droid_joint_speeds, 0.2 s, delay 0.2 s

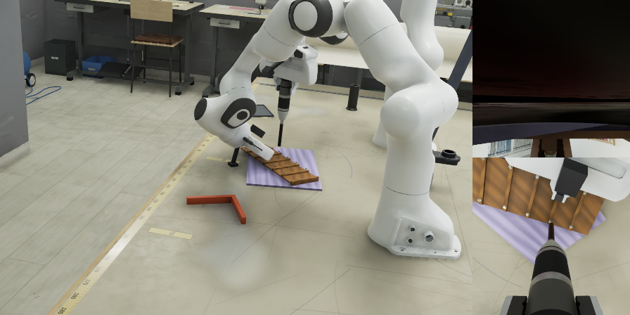R joints 45 -3 -4 138 -1 45 -19, 428 -45 234, 1 -1 -100, 87 -50 1, 37. L joints 27 43 0 108 56 69 29, 474 -3 35, -61 -56 -57, 67 -74 0, 0. Camera 202 1715 701, 19 -91 -37, -97 -23 7

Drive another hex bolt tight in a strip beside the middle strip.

[0.00, 0.05, 0.01, 0.03, 0.00, -0.08, 0.01, 1.00, 0.00, 0.00, 0.00, 0.00, 0.00, 0.00, 0.00, 1.00]
